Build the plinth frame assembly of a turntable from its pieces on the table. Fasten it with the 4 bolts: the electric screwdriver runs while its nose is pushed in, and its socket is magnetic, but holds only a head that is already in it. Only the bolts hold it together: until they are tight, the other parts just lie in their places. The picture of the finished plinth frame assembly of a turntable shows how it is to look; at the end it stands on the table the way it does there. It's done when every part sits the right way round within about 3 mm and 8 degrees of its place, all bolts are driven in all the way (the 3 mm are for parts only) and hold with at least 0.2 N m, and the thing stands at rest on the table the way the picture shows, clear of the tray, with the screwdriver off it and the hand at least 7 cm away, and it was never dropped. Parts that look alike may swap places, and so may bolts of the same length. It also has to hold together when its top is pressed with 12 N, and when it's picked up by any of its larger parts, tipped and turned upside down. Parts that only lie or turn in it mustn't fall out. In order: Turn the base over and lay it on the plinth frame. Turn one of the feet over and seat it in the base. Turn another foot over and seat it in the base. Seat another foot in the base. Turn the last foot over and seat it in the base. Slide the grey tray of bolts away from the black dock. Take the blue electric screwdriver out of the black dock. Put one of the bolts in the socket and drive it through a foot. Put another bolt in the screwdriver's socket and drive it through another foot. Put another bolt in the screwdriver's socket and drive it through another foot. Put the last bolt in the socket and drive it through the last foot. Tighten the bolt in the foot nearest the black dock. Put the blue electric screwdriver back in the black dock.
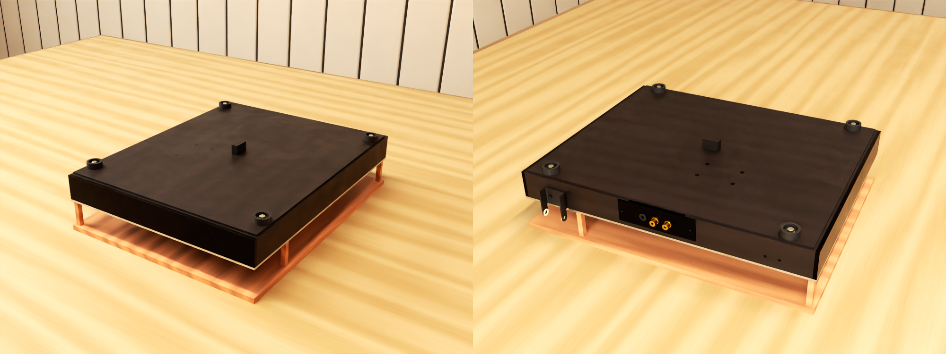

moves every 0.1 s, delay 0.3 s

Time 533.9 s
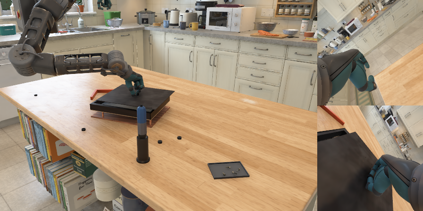C522 R469605542528596494535495594000t518538606i519557607m506545563r490543556e363553505 L399516749500600500426500433015t517475607i517432607m506457574r490459566e308522747

R491503505500501500500
hold
R498500501
hold
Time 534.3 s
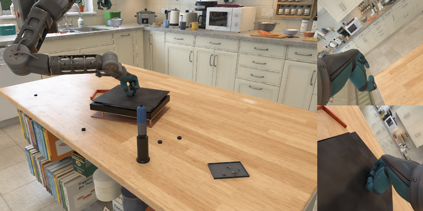C522 R464606545529596495536494593000t518538606i519557607m506545563r490543556e357553507 L399516749500600500426500433015t517475607i517432607m506457574r490459566e308522747

hold
hold
hold
hold
hold
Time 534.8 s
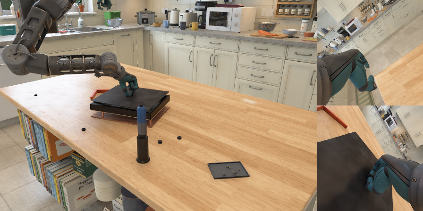C522 R463607545529596495537494593000t518538606i519557607m506545563r490543556e356553507 L399516749500600500426500433015t517475607i517432607m506457574r490459566e308522747

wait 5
R500500500
R500504501498498500500
R500507501497497501500
R500508501498497501500
R500507502
R499506501
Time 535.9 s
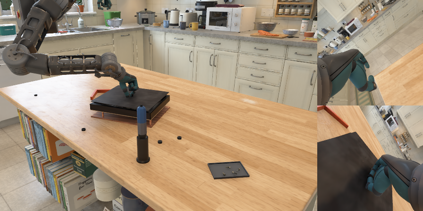C522 R463608545529596494535496593000t518538606i519557607m506545563r490543556e356553507 L399516749500600500426500433015t517475607i517432607m506457574r490459566e308522747

R500504500
hold
Ri501496499
R500501500
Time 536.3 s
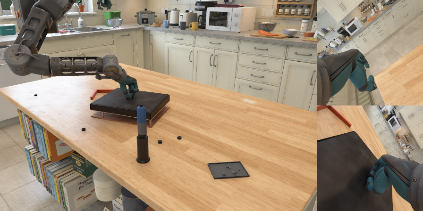C522 R463610546528596493534497594000t518538606i519557607m506545563r490543556e357553507 L399516749500600500426500433015t517475607i517432607m506457574r490459566e308522747

hold
hold
hold
Ri500496498
hold
hold
Rt500505498
hold
hold
hold
Ri501495498
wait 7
Ri501495497
hold
hold
hold
hold
hold
hold
Rt500504499i501496498
Rt500503499i501497498
Rt500502499i500498498m500499501r500499501
R500501500t500501499i500498499m500499503r500499502
Rm500499504r500499503
Rt500501500i500499500m500500504r500499503
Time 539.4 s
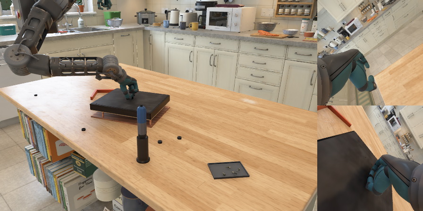C522 R463610546528596493534497594000t518538606i519556607m506545563r490543556e357553507 L399516749500600500426500433015t517475607i517431607m506457574r490459566e308522747

Rm500500503r500499503
Rm500500502
Rm500500502r500499502
Rm500500502
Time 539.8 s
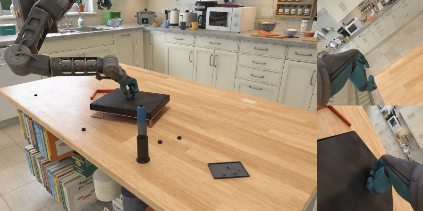C522 R463611546528596493534497594000t518538606i519556607m507544567r490542559e357553507 L399516749500600500426500433015t517475607i517431607m506457574r490459566e308522747

hold
Rt500501500
Rt500499500i500499500m500500499r500500499
Rt500498500i500502500
Rt500495501i499505500
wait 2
Rt500497501i500501500
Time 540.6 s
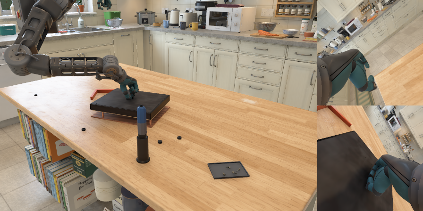C522 R463611546528596493534497594000t518537606i519557607m507544569r490541561e357553507 L399516749500600500426500433015t517475607i517431607m506457574r490459566e308522747

hold
Rt500495500i500502500m500500502r500500502
R499499500t500495501r500500504
R499496501t500493501i499504500m500500504
R499491501t500497500r500500503
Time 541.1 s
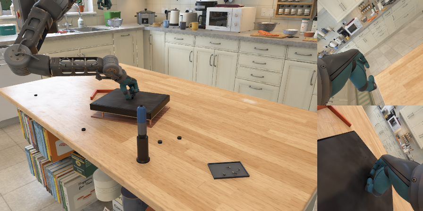C522 R463611546528596493534497594004t518534606i518561607m507544569r490541561e358553507 L399516749500600500426500433015t517475607i517431607m506457574r490459566e308522747

R500486501m500500503
R500481500
R500481500t500501500
R500484499
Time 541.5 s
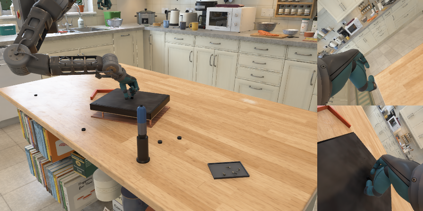C522 R462608546528596493534497594012t518527607i518565607m507544573r490541565e357553507 L399516749500600500426500433015t517475607i517431607m506457574r490459566e308522747

R500490500
hold
hold
hold
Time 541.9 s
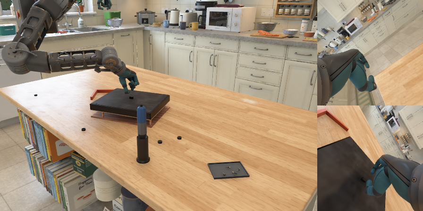C522 R462601546528596493534497594012t518528607i517565608m507544574r490541566e357551505 L399516749500600500426500433015t517475607i517431607m506457574r490459566e308522747

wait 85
R501500499 B501500497
B504500486
B508501469
B511503452
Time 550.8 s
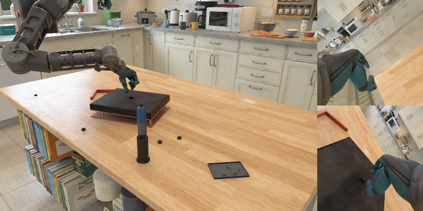C522 R462601546528596493534497594011t518528607i517565608m507544574r490541566e357551505 L399516749500600500426500433015t517475607i517431607m506457574r490459566e308522747

R500500501 B515505439
B517505431
B518506427
B517507428
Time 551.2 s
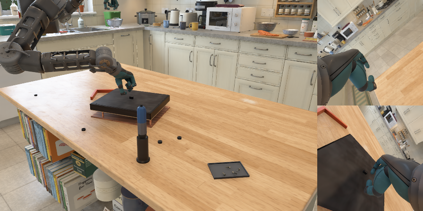C522 R459601538528596491541497591011t518528607i517565608m507544574r490541566e351551505 L411516746500600500421500438015t517475607i517431607m506457574r490459566e321522750

B515508434
B512507445
B509505459
R500500499499500500500 B505503476
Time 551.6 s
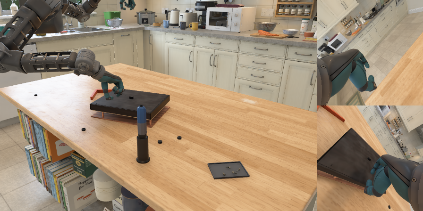C522 R447601521525596486558497581011t518528607i517565608m507544574r490541566e335551510 L442516734500600500411500455015t517475607i517431607m506457574r490459566e354522756

hold
hold
hold
hold
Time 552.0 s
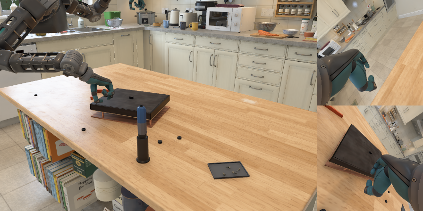C522 R438601512524596482568497573011t518528607i517565608m507544574r490541566e324551515 L459516724500600500406500467015t517475607i517431607m506457574r490459566e374522757

hold
L500500500
hold
hold
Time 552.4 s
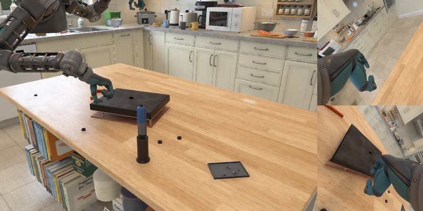C522 R437601512523596482568497573011t518528607i517565608m507544574r490541566e324551515 L458516724500600500406500467015t517475607i517431607m506457574r490459566e374522757

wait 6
R500499500 L500501500
L500505500e500505500
Re499508498 L500510500e500510500
Re499512497 L500514500e501515500
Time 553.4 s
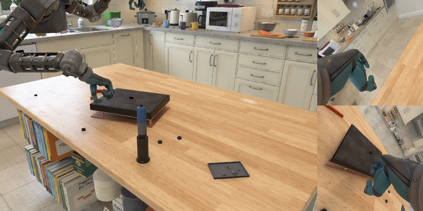C522 R437601512523596482568497573011t518528607i517565608m507544574r490541566e324551515 L458516724500600500406500467015t517475607i517431607m506457574r490459566e374522757

Re499513496 L500516500e501517500
Re500515496 L500518500e500519500
Re500515496 L500519500e500519500
R500500500e500514496 L500517500e500517500
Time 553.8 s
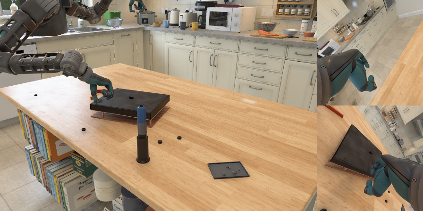C522 R437601512523596482568497573011t518528607i517565608m507544574r490541566e324553515 L458521724500600500406500467015t517475607i517431607m506457574r490459566e374525757

Re501512497 L500514500e500514500
L500510500
L500506500
hold
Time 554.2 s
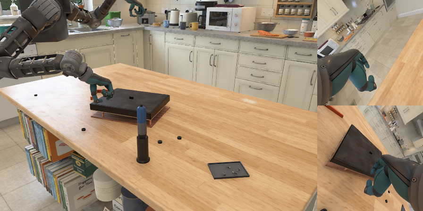C522 R437601512523596482568497573011t518528607i517565608m507544574r490541566e324559513 L458528724500600500406500467015t517475607i517431607m506457574r490459566e374533757

hold
hold
hold
hold
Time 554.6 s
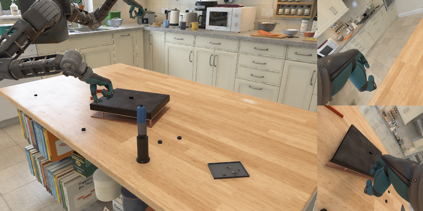C522 R437601512523596482568497573011t518528607i517565608m507544574r490541566e324561513 L458530724500600500406500467015t517475607i517431607m506457574r490459566e374535757

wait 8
R503500498500501500500
R509499496501503500500t500499500i500501500
R519498492502506501500
R528498488503509501500
R538498484504512501500
R545499481505515501500t500499500i500501500
